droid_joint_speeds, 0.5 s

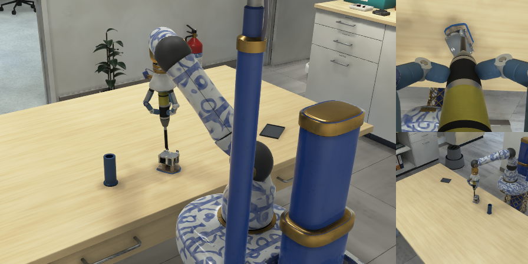R joints -34 40 -63 86 33 77 83, 543 -60 203, -4 -4 -100, -42 -91 5, 29, tips 0 -22 132, 24 10 132, -15 11 132. Torso joints 456. Base. Camera -744 821 884, 70 -56 -43, -61 -79 3

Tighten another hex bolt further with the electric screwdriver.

[-0.06, 0.07, -0.18, 0.05, 0.22, 0.02, 0.91, 0.90, 0.000, 0.000, 0.000, 0.000, 0.000, 0.000, 0.000, 0.000, 0.000, 0.000, 0.000, 0.000, 0.000]
